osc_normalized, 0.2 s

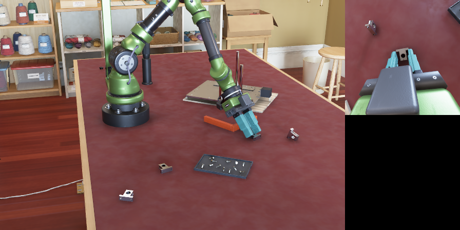R 377 -263 21, 33 -55 -77, -86 -51 0, 31. Camera -162 -1522 617, 20 91 -37, 98 -22 -1

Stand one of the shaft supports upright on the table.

[-0.003, 0.003, 0.000, 0.006, 0.002, -0.002, 0.81]
